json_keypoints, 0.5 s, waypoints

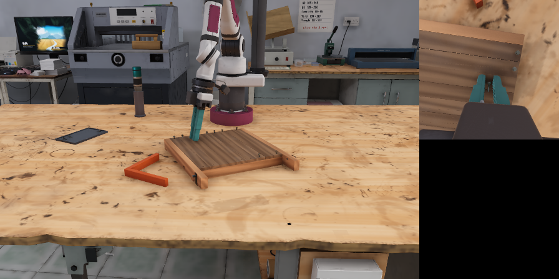R 338 -121 46, 10 -18 -98, -88 -47 0, 12. Camera 1349 -32 384, -94 -4 -33, -4 100 -1
{"arm": {"points": [326.5, -99.8, 163.2, 352.1, -113.4, 45.7, 323.7, -128.6, 45.7]}}

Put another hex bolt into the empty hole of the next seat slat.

{"arm": {"points": [329.0, -103.8, 171.7, 352.2, -113.7, 53.3, 323.7, -128.9, 53.4]}}
